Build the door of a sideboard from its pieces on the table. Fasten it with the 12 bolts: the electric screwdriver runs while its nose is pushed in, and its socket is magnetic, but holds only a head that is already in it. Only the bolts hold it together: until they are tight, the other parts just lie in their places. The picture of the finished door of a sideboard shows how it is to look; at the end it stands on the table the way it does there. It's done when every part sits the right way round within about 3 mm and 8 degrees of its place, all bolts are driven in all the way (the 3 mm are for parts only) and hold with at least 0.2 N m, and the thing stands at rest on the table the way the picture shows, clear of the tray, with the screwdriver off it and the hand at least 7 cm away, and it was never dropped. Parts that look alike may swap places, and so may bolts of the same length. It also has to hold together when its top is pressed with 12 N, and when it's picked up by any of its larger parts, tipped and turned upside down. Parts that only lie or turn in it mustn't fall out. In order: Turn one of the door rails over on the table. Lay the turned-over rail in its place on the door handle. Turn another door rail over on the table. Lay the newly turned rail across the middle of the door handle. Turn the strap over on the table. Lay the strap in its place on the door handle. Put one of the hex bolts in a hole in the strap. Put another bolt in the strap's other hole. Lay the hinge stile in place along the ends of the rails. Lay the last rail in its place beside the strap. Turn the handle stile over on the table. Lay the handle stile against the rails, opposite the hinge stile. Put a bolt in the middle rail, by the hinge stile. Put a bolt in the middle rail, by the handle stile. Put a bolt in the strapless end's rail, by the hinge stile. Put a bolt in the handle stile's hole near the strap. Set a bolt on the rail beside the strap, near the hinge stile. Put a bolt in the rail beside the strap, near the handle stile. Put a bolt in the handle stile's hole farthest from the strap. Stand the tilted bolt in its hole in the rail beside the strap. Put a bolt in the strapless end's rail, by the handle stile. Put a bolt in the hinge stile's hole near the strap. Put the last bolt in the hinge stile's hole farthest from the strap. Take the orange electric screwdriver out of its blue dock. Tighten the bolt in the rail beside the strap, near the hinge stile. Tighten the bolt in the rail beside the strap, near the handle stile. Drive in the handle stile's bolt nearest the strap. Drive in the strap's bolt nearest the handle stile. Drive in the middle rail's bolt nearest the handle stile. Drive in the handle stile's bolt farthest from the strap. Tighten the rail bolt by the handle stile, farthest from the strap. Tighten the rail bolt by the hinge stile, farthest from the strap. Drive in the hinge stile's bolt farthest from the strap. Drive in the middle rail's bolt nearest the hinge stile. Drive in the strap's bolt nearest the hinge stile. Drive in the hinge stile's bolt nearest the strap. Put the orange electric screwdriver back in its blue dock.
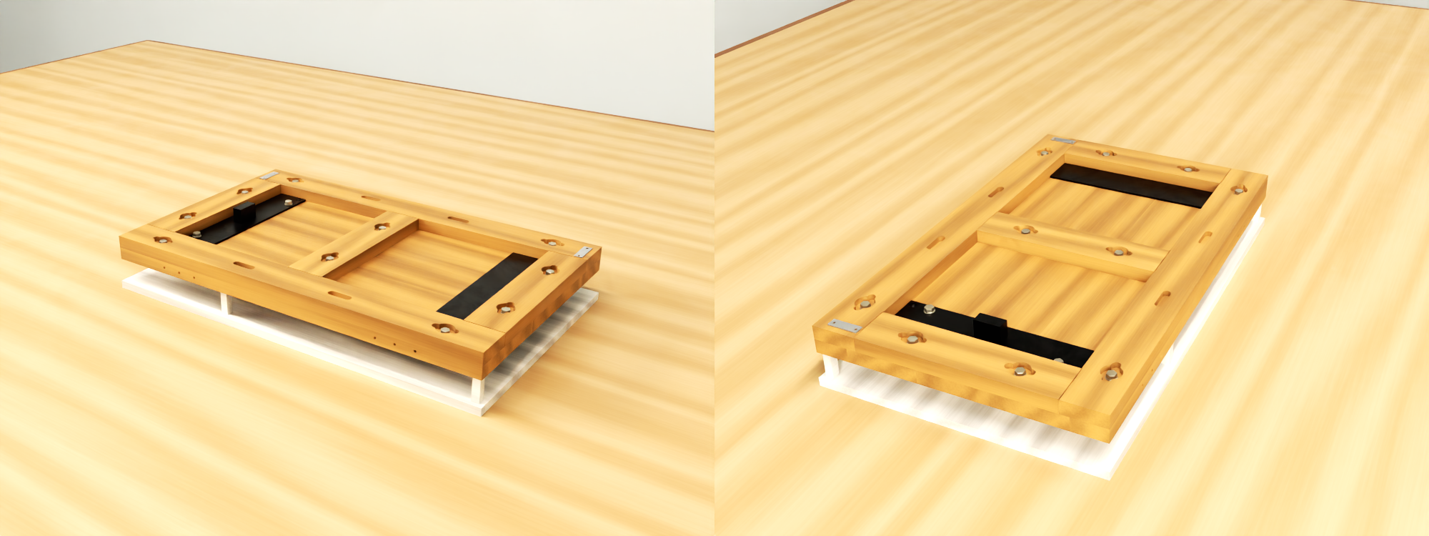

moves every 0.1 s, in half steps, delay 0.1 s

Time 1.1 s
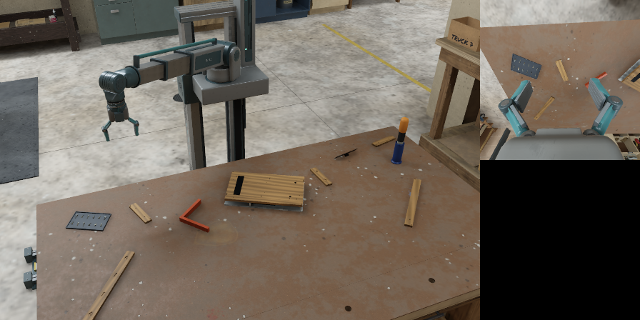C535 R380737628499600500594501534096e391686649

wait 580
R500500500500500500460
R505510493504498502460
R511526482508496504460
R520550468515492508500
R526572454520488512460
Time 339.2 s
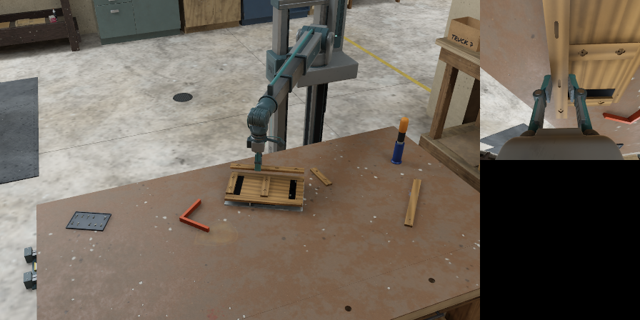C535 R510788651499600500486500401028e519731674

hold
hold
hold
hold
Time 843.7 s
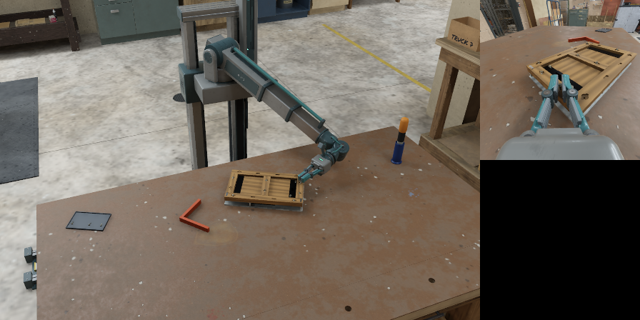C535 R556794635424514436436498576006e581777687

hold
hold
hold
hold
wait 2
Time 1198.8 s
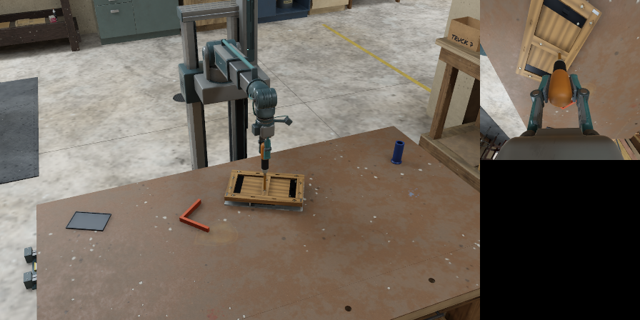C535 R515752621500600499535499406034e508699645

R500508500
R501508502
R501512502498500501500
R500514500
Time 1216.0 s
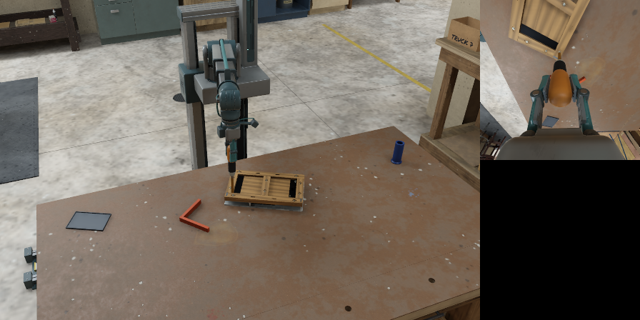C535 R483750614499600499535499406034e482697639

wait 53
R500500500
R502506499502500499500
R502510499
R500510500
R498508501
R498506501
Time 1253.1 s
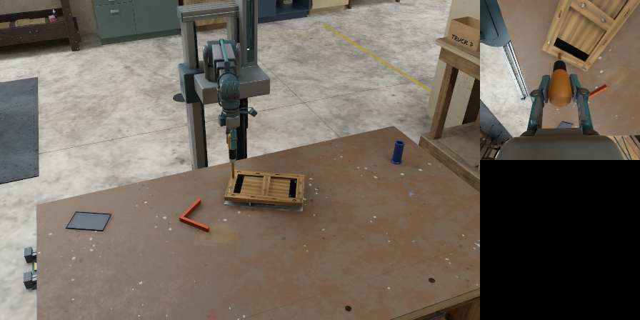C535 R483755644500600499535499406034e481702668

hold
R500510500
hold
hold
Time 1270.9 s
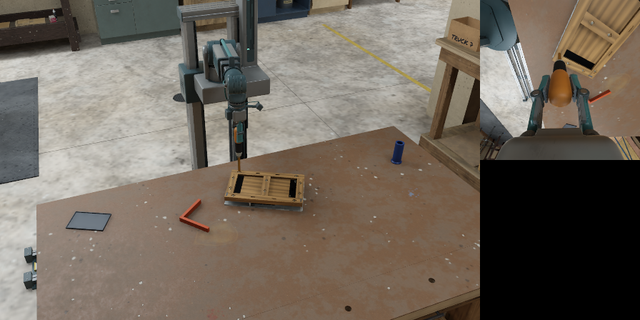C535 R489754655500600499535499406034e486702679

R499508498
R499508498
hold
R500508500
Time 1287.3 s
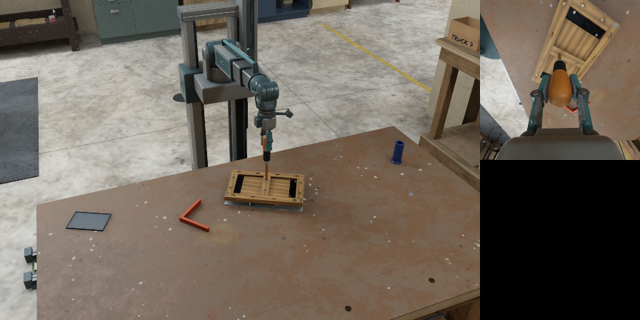C535 R517754639500600499535499406034e510701662

hold
hold
R500510500
hold
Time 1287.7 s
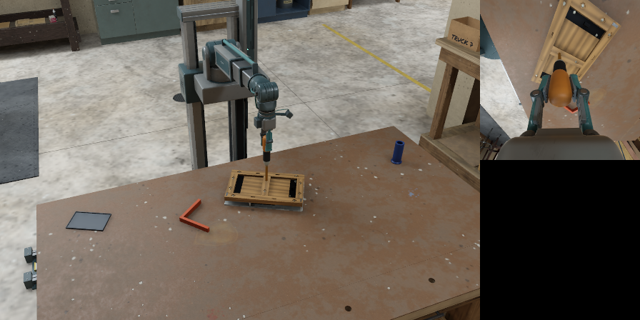C535 R517755639500600499535499406034e510701662

hold
hold
hold
hold
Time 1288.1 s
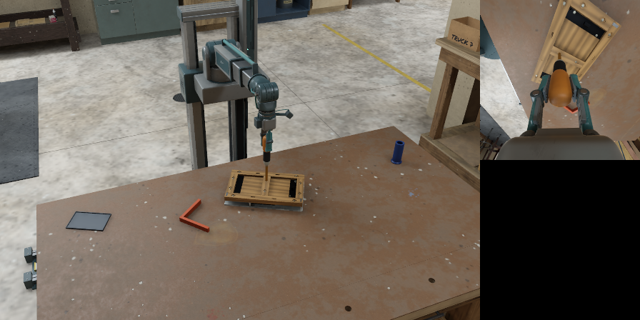C535 R517755639500600499535499406034e510702662

hold
hold
hold
hold
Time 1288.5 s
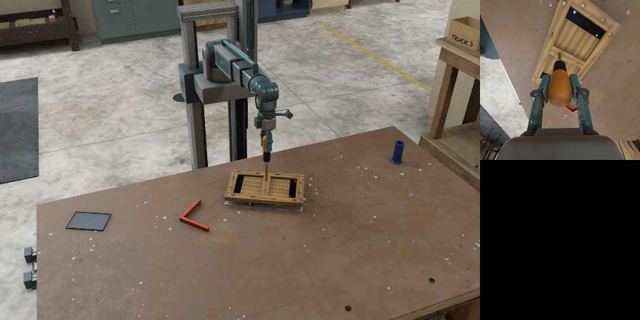C535 R517755639500600499535499406034e510702662

hold
R500508500
R498510501
hold
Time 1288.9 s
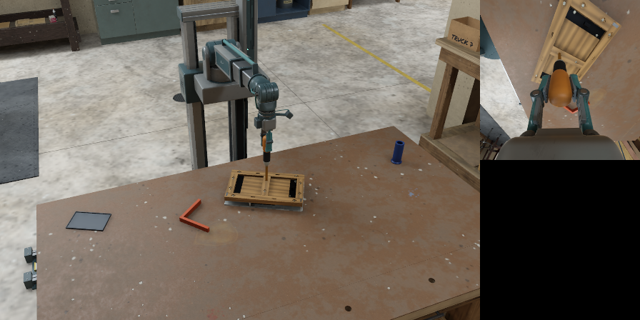C535 R517755639500600499535499406034e510702662

R500512503
hold
hold
R500510500
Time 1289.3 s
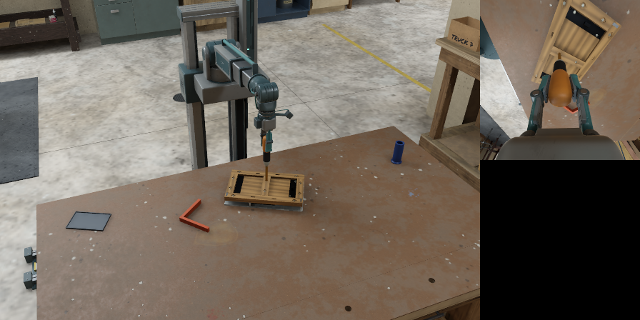C535 R517755639500600498535498406034e510702663

hold
hold
hold
R500508500
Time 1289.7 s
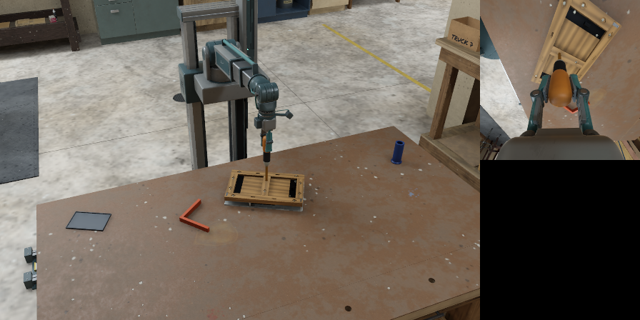C535 R517755639500600498535498406034e510702663

hold
hold
R499508498
R500508500
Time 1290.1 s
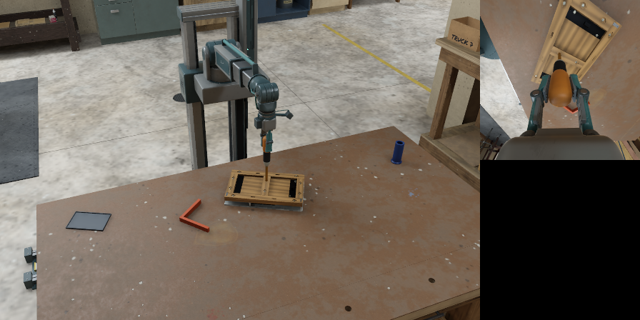C535 R517755639500600498535499406034e510702662

hold
hold
hold
R500510500
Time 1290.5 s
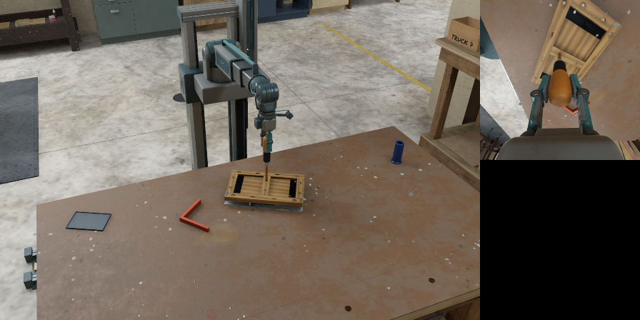C535 R517755639500600499535499406034e510702662

hold
hold
hold
hold
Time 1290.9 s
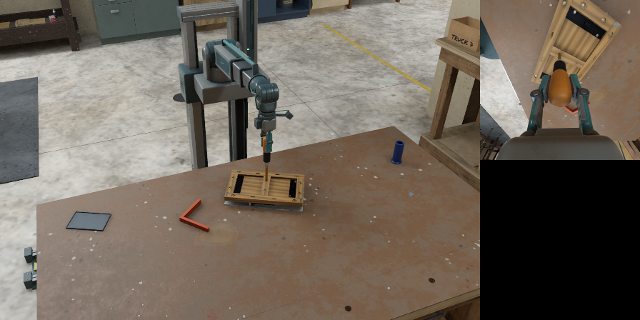C535 R517756639500600499535499406034e510702662

R500510500
hold
hold
hold
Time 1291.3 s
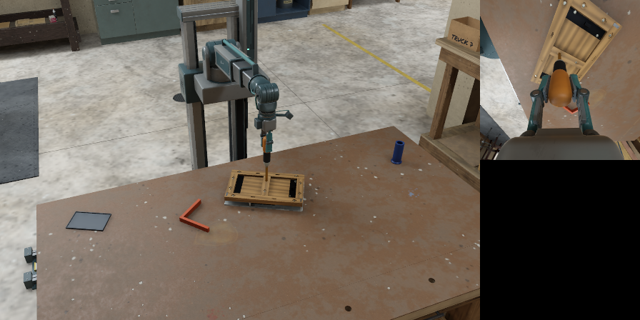C535 R517756639500600499536499407034e510702662

hold
hold
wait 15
R500486500
R500458500
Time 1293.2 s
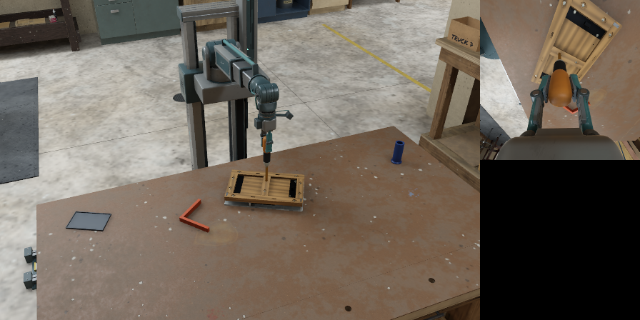C535 R517755639500600499535499406034e510702662

R507452499
R518462500
R536484499
R551498496
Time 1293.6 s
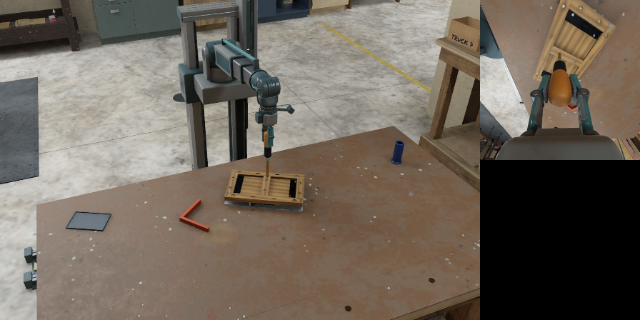C535 R520749638499600499534499406034e512697662

R571504494
R589506493
R596504492
R593502492
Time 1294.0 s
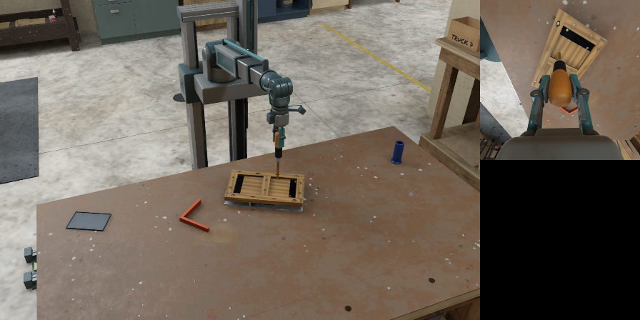C535 R531750638499600499534499406034e521697661

R577498495
R561498498
R540498500
hold
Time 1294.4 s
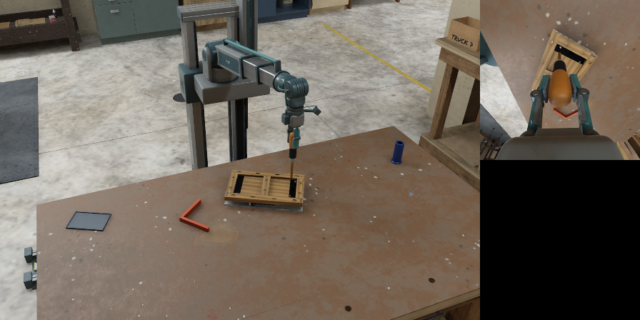C535 R544750637499600499535499406034e533697659

hold
hold
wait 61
R507504502
R511508504498500501500
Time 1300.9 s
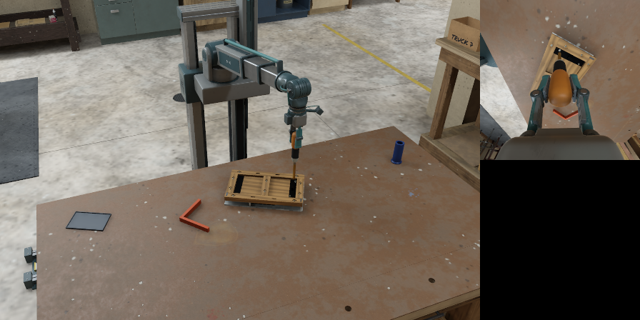C535 R546750637500600499535499406034e535697659

R513512502
R507512502
R503510500
R498508501
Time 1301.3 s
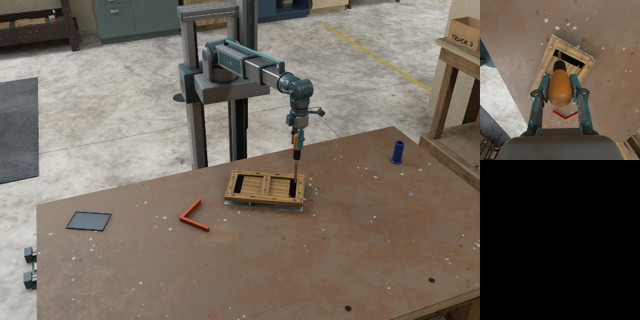C535 R547753637499600498535499406034e537700660

R498506501
R498506501
R500508500
R500508500
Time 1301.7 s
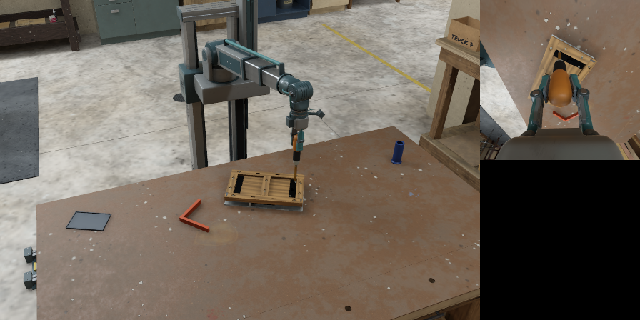C535 R547754637499600498535499406034e537701660

R500512500
R502514499
R502514499
R502514499
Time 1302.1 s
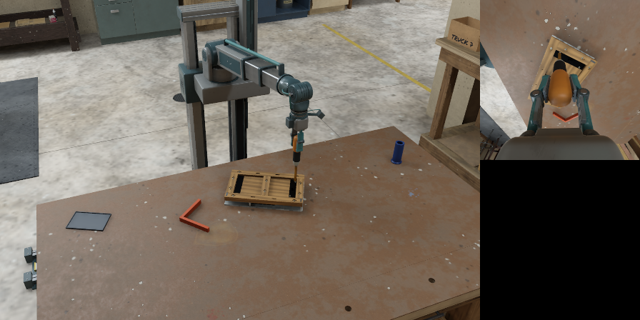C535 R547755637499600498535499406034e536701660

hold
hold
hold
hold
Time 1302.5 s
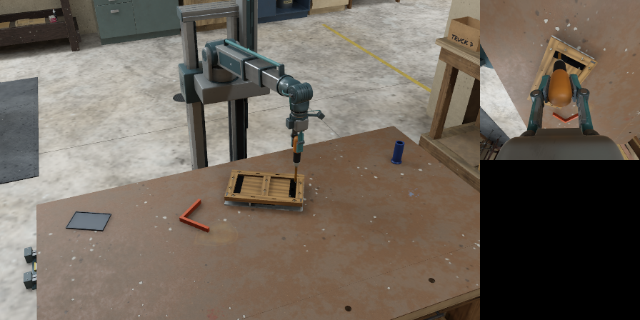C535 R548756637499600498535499406034e537702660

hold
hold
hold
R500508500
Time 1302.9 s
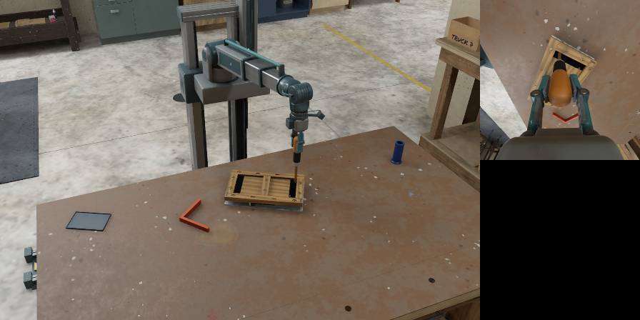C535 R548756637499600498535499406034e537702660

hold
R499508498
R499508498
R499510498
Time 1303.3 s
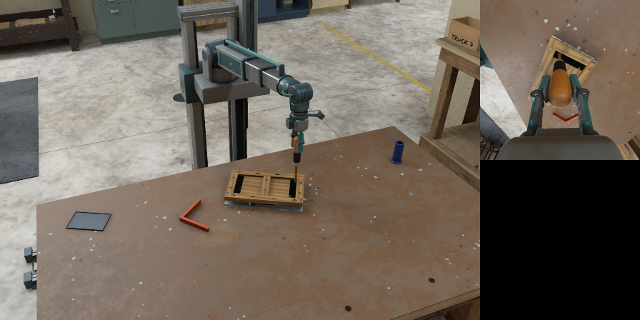C535 R548756637499600498535499406034e537702660

hold
hold
hold
hold
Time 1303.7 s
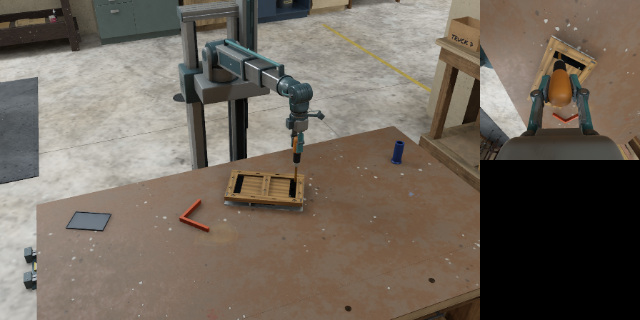C535 R547756637500600498535499406034e536702660

hold
hold
R499510498
hold
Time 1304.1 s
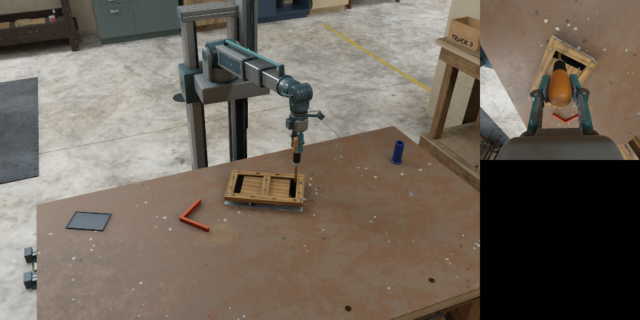C535 R547756637500600498535499406034e536703660

hold
hold
hold
hold
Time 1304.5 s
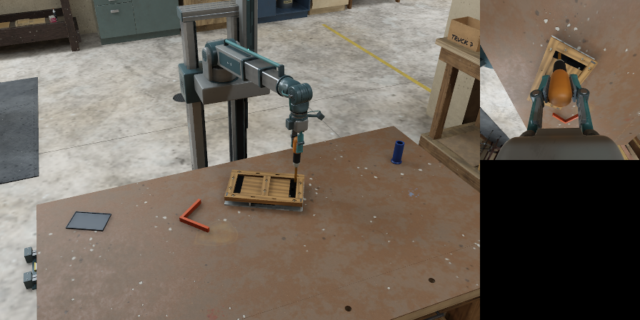C535 R547756637500600499535499406034e536703659

R500508497
hold
hold
hold
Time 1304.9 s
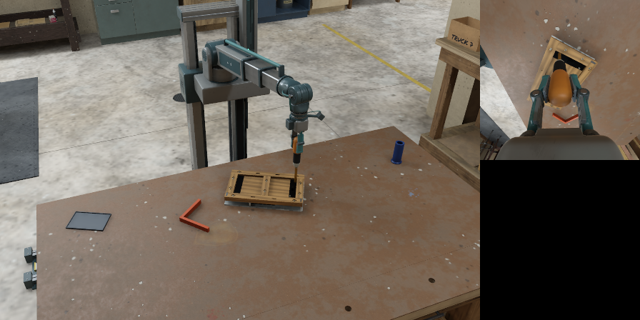C535 R547756637500600499535499406034e536703659

hold
R500508500
hold
hold
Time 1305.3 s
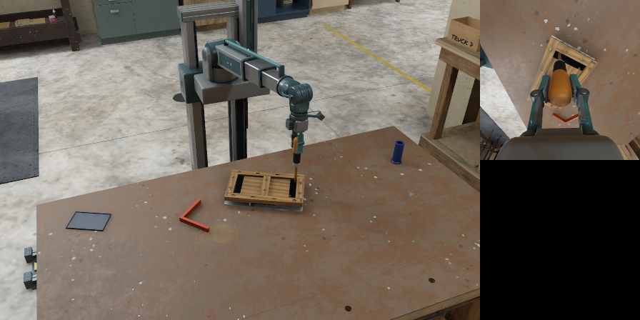C535 R547756637500600499535499406034e537703659

hold
R499510498
hold
hold
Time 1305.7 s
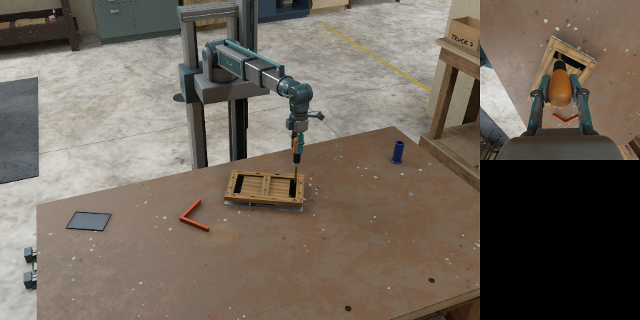C535 R547757637500600499535499406034e537703659

R500508500
hold
hold
hold
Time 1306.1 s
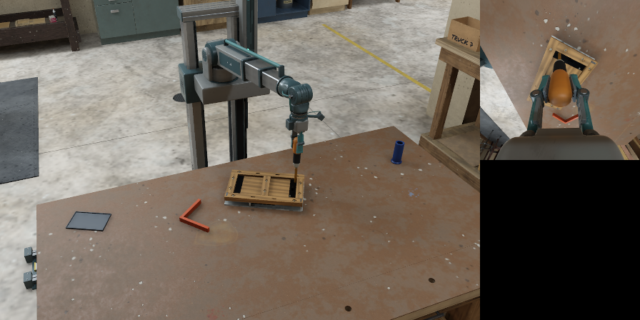C535 R547757637500600498535499406034e536703659

R499510498
hold
hold
hold
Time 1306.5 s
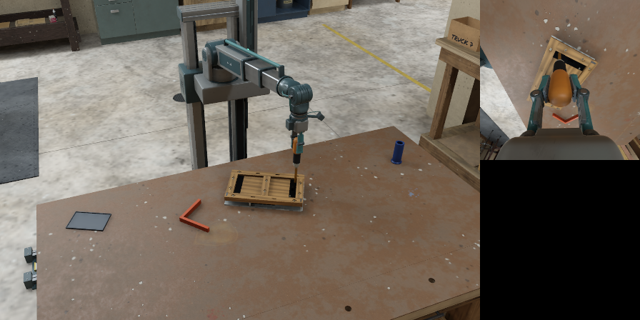C535 R547757637500600499535499406034e536703659

hold
hold
hold
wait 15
R500488500
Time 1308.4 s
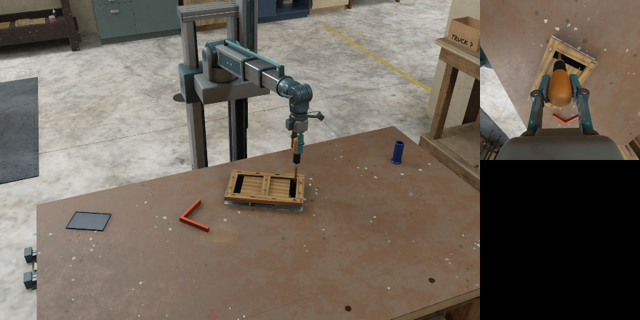C535 R547757637500600499535499406034e536703659

R503458500
R505450509
R505458522
R507480539
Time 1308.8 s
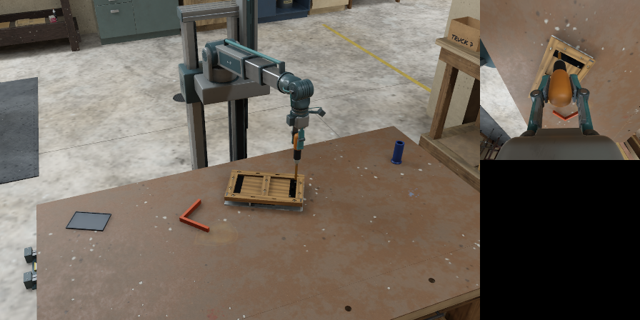C535 R548751638499600498534499406034e537699660

R509496548
R509500542
R506500526
hold
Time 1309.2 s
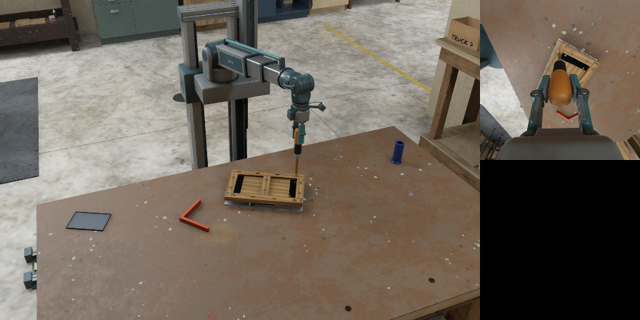C535 R549750645499600498535499406034e538697666

hold
hold
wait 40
R500504503
R500510503
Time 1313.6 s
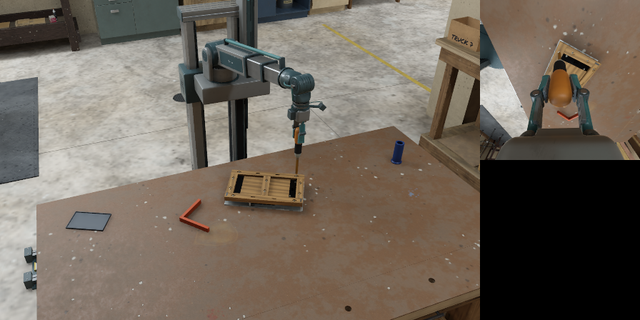C535 R549750645499600498535499406034e538698667

R500512503
R500510500
R499508498
R497508497
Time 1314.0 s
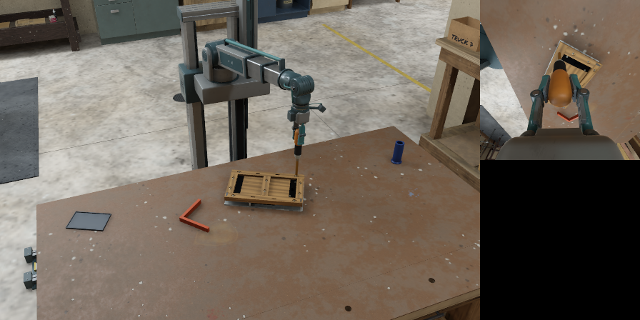C535 R549752646499600498535499406034e538699668

R499508498
R499508498
R500512500
R500512500
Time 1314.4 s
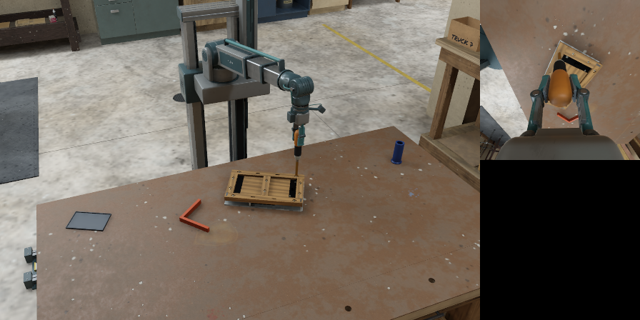C535 R549753645499600499535499406034e538700667

R498514501
R498514501
R498512501
R500510500
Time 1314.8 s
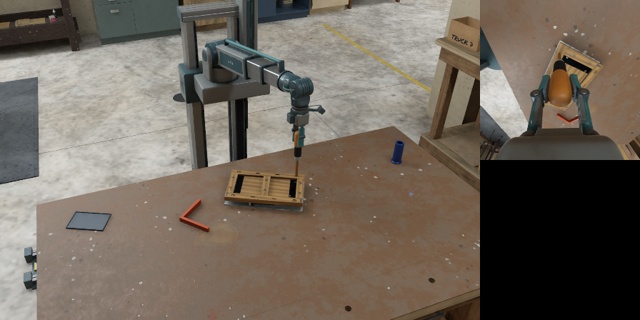C535 R549754645500600498535498406034e537701667

hold
hold
hold
hold
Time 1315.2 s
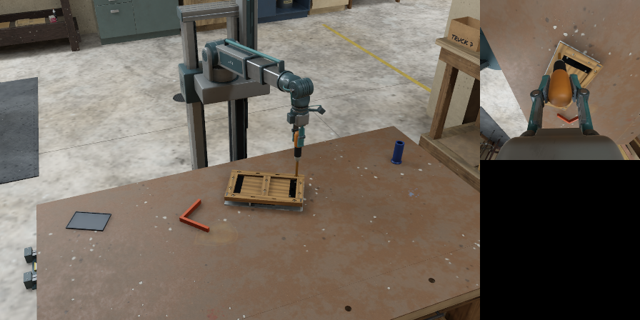C535 R549755645500600498535498406034e538701667

hold
R499510498
hold
hold
